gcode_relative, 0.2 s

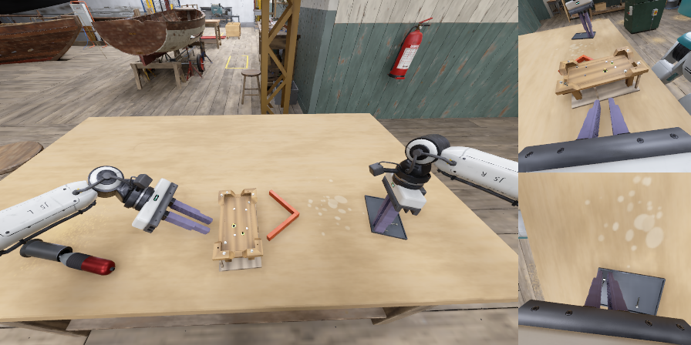R 439 -375 777, -14 5 -99, 94 -30 -15, 12. L 441 140 804, -7 -76 -64, -100 9 0, 20. Base. Camera 152 -3 1276, 73 -2 -68, -3 -100 0

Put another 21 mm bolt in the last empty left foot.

T1 G91 G1 X0.1 Y0.0 Z0.4 A0.0 B0.0 C0.0 S0.0
